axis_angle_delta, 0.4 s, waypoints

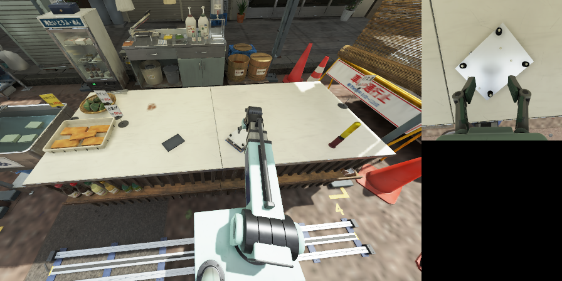R 646 -128 123, 28 -3 -96, -5 -100 2, 65. Base. Head -5 52. Camera 29 163 852, 61 -6 -79, -9 -100 0

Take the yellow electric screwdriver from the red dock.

position: -4.9 -17.5 3.4; rotation: 0.18 0.66 -0.73 6.8; gripper: 6.5
base: 0.0 0.0 0.0
